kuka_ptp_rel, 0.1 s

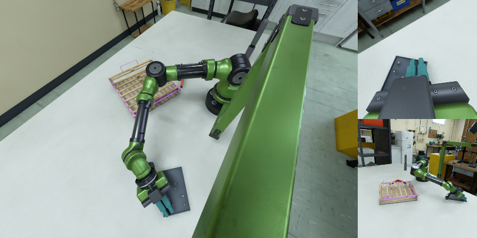R joints -26 92 80 88 -56 50 -77, 7 531 23, -73 37 -58, 45 89 0, 8. Camera 12 444 528, 23 -41 -88, -87 -49 0

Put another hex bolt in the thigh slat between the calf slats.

PTP_REL {A1 0.19, A2 -0.04, A3 -0.19, A4 0.51, A5 -0.05, A6 -0.83, A7 0.80}
GRIP(5.2)
